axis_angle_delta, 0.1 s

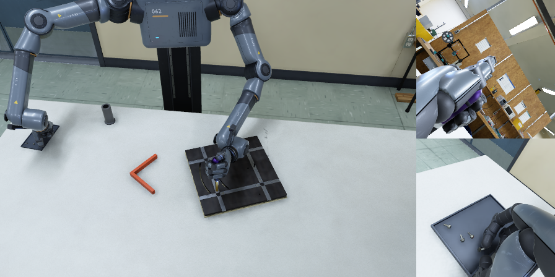R 378 -577 18, 14 -18 -97, -99 -10 -12, 2, tips 17 33 108, 25 59 109, 6 44 75, -13 40 67. L 676 66 183, 25 -94 23, -93 -30 -21, 0, tips 70 -94 79, 25 -48 85, 6 -36 75, -13 -39 74. Base. Camera 1411 42 1087, -69 5 -73, 7 100 0

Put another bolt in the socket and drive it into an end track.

right position: 0.1 0.0 0.0; rotation: -0.11 0.99 0.07 0.1; gripper: 0.2; thumb: 0.0 0.0 0.0; index: 0.0 -0.1 0.0; middle: 0.0 0.0 0.0; ring: 0.0 0.0 0.0
left position: 0.0 0.1 -0.7; rotation: -0.61 0.72 0.33 1.5; thumb: -0.3 -0.2 0.0; index: 0.0 0.1 -0.3; middle: 0.0 -0.1 -0.1; ring: 0.0 -0.1 -0.1
base: 0.0 0.0 0.0
